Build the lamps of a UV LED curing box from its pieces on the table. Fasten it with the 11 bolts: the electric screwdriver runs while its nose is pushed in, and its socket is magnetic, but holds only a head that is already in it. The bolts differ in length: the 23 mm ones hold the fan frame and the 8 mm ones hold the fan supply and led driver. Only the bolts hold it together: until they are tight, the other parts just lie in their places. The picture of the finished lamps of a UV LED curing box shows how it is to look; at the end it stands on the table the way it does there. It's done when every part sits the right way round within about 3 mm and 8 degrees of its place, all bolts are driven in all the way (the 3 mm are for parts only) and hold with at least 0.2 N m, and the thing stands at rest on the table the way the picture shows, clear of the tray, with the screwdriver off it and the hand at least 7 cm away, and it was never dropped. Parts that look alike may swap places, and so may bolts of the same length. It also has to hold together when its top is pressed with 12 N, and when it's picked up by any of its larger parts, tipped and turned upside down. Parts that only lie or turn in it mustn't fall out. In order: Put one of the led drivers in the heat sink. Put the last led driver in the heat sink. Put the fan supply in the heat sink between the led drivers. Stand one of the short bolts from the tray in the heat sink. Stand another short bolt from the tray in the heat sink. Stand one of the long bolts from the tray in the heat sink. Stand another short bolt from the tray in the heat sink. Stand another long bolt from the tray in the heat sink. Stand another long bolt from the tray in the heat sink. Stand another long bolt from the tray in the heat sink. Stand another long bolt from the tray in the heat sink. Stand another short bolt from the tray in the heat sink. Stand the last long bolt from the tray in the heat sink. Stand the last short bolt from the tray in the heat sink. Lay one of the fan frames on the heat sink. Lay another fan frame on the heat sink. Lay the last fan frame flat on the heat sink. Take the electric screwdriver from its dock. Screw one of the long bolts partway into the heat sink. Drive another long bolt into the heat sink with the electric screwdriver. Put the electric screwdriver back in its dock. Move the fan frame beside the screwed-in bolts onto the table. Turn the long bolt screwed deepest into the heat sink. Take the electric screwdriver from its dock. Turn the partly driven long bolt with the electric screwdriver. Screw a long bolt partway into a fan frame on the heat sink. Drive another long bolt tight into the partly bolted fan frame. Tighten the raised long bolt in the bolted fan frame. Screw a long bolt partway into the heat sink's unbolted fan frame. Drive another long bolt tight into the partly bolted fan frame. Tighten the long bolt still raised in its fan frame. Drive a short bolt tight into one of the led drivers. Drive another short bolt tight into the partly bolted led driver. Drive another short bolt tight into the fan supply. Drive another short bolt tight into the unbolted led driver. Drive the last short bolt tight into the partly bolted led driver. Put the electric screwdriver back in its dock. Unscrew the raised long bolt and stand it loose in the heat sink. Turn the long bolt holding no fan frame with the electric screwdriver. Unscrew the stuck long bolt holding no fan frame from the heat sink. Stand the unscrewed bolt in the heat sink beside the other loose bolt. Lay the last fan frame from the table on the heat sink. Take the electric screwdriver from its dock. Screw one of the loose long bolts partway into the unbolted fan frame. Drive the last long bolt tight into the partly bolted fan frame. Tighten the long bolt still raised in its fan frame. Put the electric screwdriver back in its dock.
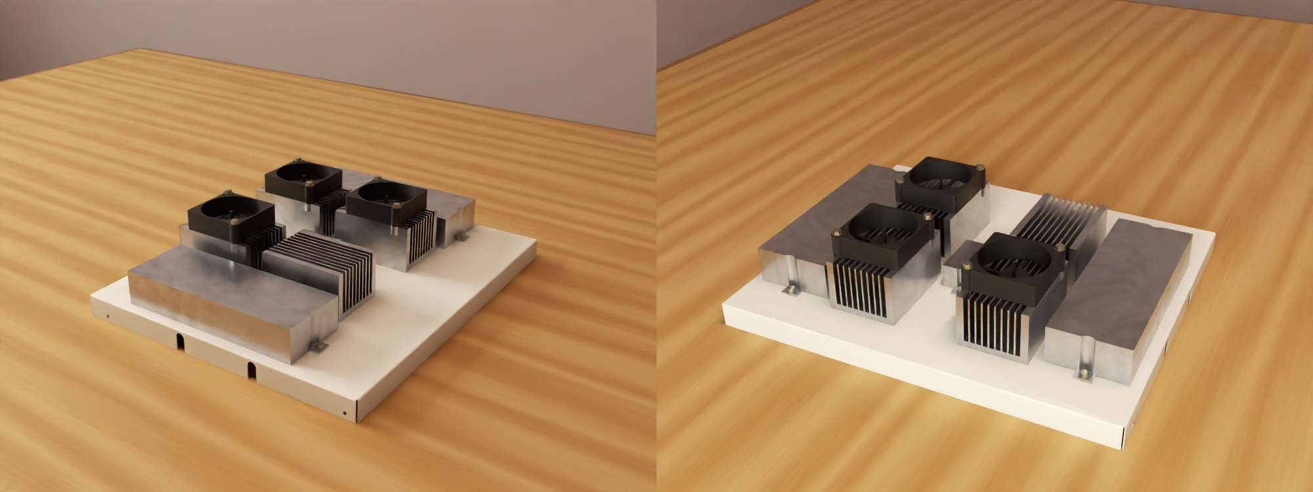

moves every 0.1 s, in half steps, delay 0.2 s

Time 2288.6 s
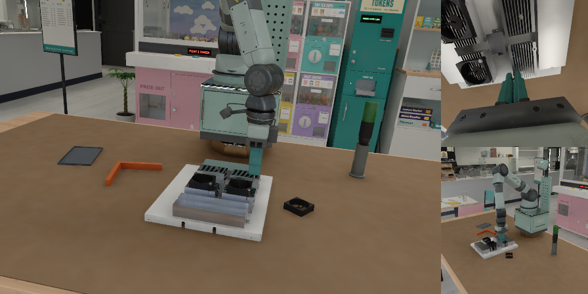C519 R526586456500600500502500600006e496456483

R497498499498398501500
R497498499500396500500e458520499
R497498499501398502500
R497498499498398501500
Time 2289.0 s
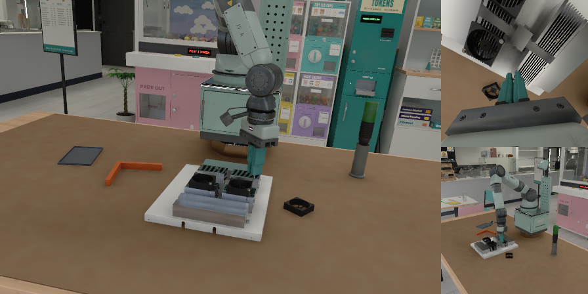C519 R526586456500600500434500575006e488460482

R497498499498398501500
R497498499500404500500
R497498499501420502500
R498498501500430500500e478514500
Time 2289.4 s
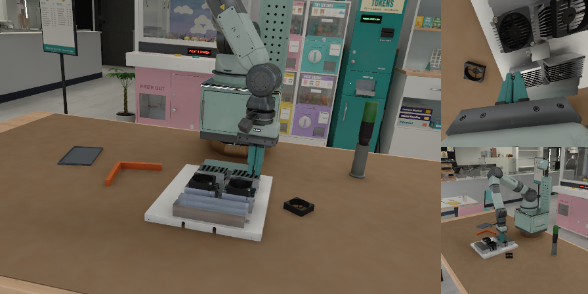C519 R526586456500600500401500512006e482463482

R497498502500436500500
R497500502500456500500
R497500502501478502500
hold
